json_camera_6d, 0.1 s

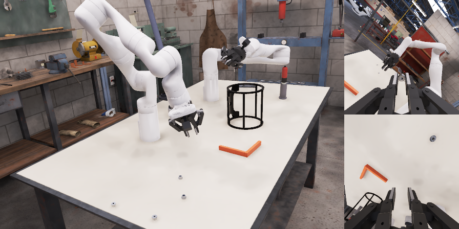R 71 58 1105, 31 71 63, -94 31 11, 26. L 240 -242 1311, -54 34 -77, -67 -73 16, 15. Camera 588, -8 -94 -34
{"right": {"position": [0.071, 0.058, 1.105], "rotation": [0.120, 0.629, -0.768, -0.945, 0.310, 0.107], "gripper": 0.026}, "left": {"position": [0.240, -0.242, 1.311], "rotation": [0.503, -0.599, -0.623, -0.671, -0.725, 0.155], "gripper": 0.015}}

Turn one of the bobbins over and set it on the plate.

{"right": {"position": [0.052, 0.094, 1.086], "rotation": [0.058, 0.527, -0.848, -0.974, 0.216, 0.067], "gripper": 0.026}, "left": {"position": [0.240, -0.241, 1.312], "rotation": [0.504, -0.598, -0.623, -0.670, -0.726, 0.155], "gripper": 0.008}}
